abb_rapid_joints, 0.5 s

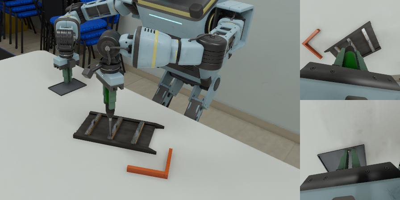R joints 68 66 -54 117 -111 88 -45, 416 -350 777, -1 0 -100, -100 0 1, 11. L joints 119 19 -89 73 90 -92 34, 596 104 920, 0 1 -100, -34 -94 0, 31. Torso joints 385. Base. Camera 1241 741 1461, -70 -51 -50, -62 78 8
T_ROB_R: MoveAbsJ [68.1,66.4,-54.0,117.3,-111.3,88.0,-44.6], vmax, fine, tool0;
T_ROB_R: g_MoveTo 10.8;
T_ROB_L: MoveAbsJ [119.2,19.3,-88.6,73.3,90.0,-91.9,34.3], vmax, fine, tool0;
T_ROB_L: g_MoveTo 30.9;
Set_torso [384.5];
Set_base [0.0,0.0,0.0];

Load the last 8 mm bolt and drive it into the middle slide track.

T_ROB_R: g_MoveTo 8.5;
T_ROB_L: MoveAbsJ [119.0,19.4,-88.6,73.3,90.0,-91.7,34.3], vmax, fine, tool0;
T_ROB_L: g_MoveTo 0.0;
